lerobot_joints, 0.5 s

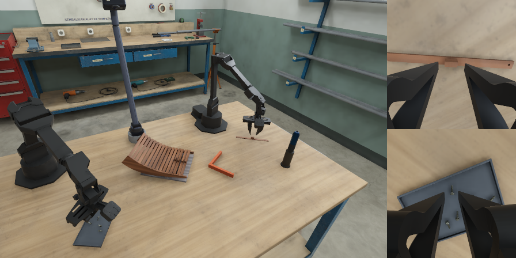R joints 23 28 87 -4 77 -15, 455 -315 40, -16 -14 -98, -64 77 -1, 17. L joints -28 -3 132 0 51 -66, 305 602 41, 0 0 -100, 61 79 0, 32. Camera 1048 -253 751, -72 43 -54, 49 87 4
{"right_j1.pos": 23.2, "right_j2.pos": 27.9, "right_j3.pos": 87.0, "right_j4.pos": -3.8, "right_j5.pos": 77.0, "right_j6.pos": -15.1, "right_grip.pos": 25, "left_j1.pos": -28.5, "left_j2.pos": -3.2, "left_j3.pos": 131.6, "left_j4.pos": 0.1, "left_j5.pos": 51.4, "left_j6.pos": -66.3, "left_grip.pos": 48}

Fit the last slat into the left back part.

{"right_j1.pos": 23.2, "right_j2.pos": 27.9, "right_j3.pos": 87.0, "right_j4.pos": -3.8, "right_j5.pos": 77.0, "right_j6.pos": -15.1, "right_grip.pos": 25, "left_j1.pos": -28.5, "left_j2.pos": -0.3, "left_j3.pos": 133.2, "left_j4.pos": 0.3, "left_j5.pos": 46.8, "left_j6.pos": -66.4, "left_grip.pos": 48}
